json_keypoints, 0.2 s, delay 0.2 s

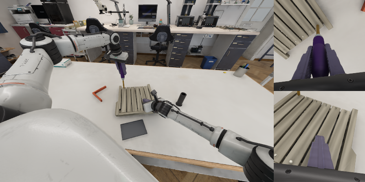R 524 288 804, 40 71 -58, 87 -49 0, 0. L 550 519 943, 23 7 -97, -27 96 0, 30. Base. Head 38 42. Camera 134 51 1308, 58 46 -67, 62 -78 0
{"right": {"points": [476.5, 202.5, 873.2, 515.8, 292.8, 803.8, 533.2, 283.0, 803.8]}, "left": {"points": [522.8, 510.7, 1059.0, 543.9, 542.5, 942.6, 557.1, 494.7, 942.5]}, "base": [0.0, 0.0, 0.000], "head": [0.670, 0.736]}

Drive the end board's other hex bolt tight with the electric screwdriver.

{"right": {"points": [477.8, 202.3, 865.9, 516.3, 291.8, 795.0, 534.7, 281.4, 795.0]}, "left": {"points": [523.9, 512.5, 1051.3, 546.0, 538.5, 934.5, 556.7, 500.1, 934.8]}, "head": [0.673, 0.736]}
